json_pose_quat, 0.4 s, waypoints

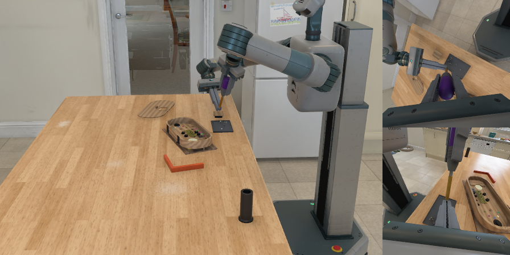R 445 -139 852, -20 79 -58, 97 25 0, 2. L 422 -66 963, 13 -48 -87, -57 68 -46, 34. Base. Camera 646 1947 1562, -3 -93 -36, -100 4 -1
{"right": {"position": [0.445, -0.139, 0.852], "rotation": [0.360, -0.543, -0.705, -0.280], "gripper": 0.002}, "left": {"position": [0.422, -0.066, 0.963], "rotation": [0.016, 0.306, -0.916, 0.259], "gripper": 0.034}, "base": [0.000, 0.000, 0.000]}

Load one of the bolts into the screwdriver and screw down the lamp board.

{"right": {"gripper": 0.003}, "left": {"position": [0.422, -0.069, 0.964], "rotation": [0.016, 0.305, -0.916, 0.258], "gripper": 0.024}}
